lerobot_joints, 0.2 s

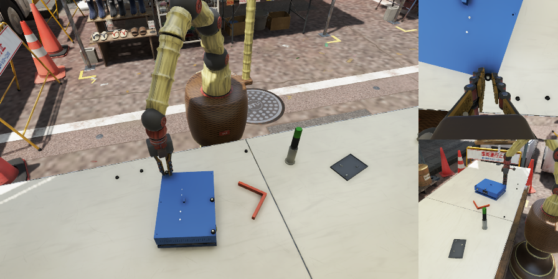R joints 35 22 25 90 0 43 -42, 514 -339 123, 0 0 -100, 12 -99 0, 14. Torso joints 176. Base. Camera 1221 -277 961, -70 13 -70, 22 98 -4
{"j1.pos": 34.8, "j2.pos": 22.0, "j3.pos": 24.7, "j4.pos": 90.4, "j5.pos": 0.0, "j6.pos": 42.9, "j7.pos": -41.8, "grip.pos": 11, "t1.pos": 176.2, "forward.pos": 0.0, "left.pos": 0.0, "turn_left.pos": 0.0}

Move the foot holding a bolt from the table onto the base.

{"j1.pos": 34.9, "j2.pos": 22.0, "j3.pos": 24.7, "j4.pos": 90.4, "j5.pos": 0.1, "j6.pos": 42.9, "j7.pos": -41.9, "grip.pos": 9, "t1.pos": 176.2, "forward.pos": 0.0, "left.pos": 0.0, "turn_left.pos": 0.0}
